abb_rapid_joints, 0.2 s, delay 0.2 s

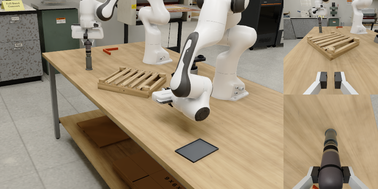R joints 13 3 -18 141 2 36 -67, 540 -401 176, 1 1 -100, 87 -50 0, 35. L joints -30 38 0 122 56 102 17, 471 392 119, -9 -100 0, -100 9 0, 12. Camera 1286 1488 658, -49 -79 -38, -86 52 3
T_ROB_R: MoveAbsJ [13.1,3.2,-18.0,140.9,2.4,35.6,-66.9], vmax, fine, tool0;
T_ROB_R: g_MoveTo 34.6;
T_ROB_L: MoveAbsJ [-30.4,37.8,-0.4,121.7,56.1,102.1,16.7], vmax, fine, tool0;
T_ROB_L: g_MoveTo 11.6;

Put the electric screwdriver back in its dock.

T_ROB_R: g_MoveTo 54.2;
